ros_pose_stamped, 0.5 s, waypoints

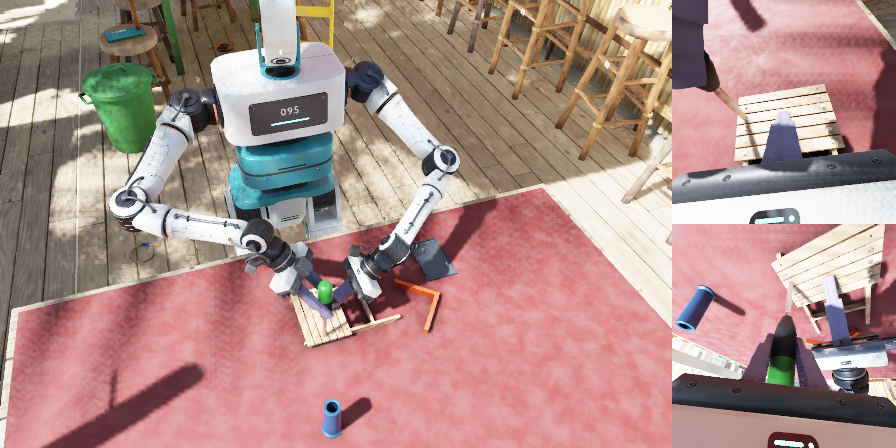R 554 -24 161, 37 53 -77, -82 57 0, 35. L 476 -13 40, 1 -72 -69, -100 0 -1, 0. Base. Camera 1231 -249 1186, -66 23 -72, 32 95 1
right_pose: {position: {x: 0.5539, y: -0.0236, z: 0.1614}, orientation: {x: -0.435, y: 0.834, z: 0.158, w: 0.301}}
right_gripper: {position: 0.0350}
left_pose: {position: {x: 0.4758, y: -0.0129, z: 0.0396}, orientation: {x: 0.648, y: -0.652, z: 0.281, w: 0.275}}
left_gripper: {position: 0.0000}
base: {forward: 0.0000, left: 0.0000, turn_left: 0.000}

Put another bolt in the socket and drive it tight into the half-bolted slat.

right_pose: {position: {x: 0.5554, y: -0.0235, z: 0.1620}, orientation: {x: -0.438, y: 0.832, z: 0.158, w: 0.301}}
right_gripper: {position: 0.0000}
left_pose: {position: {x: 0.4738, y: -0.0105, z: 0.0289}, orientation: {x: 0.651, y: -0.654, z: 0.271, w: 0.272}}
left_gripper: {position: 0.0006}
base: {forward: 0.0007, left: 0.0000, turn_left: 0.000}
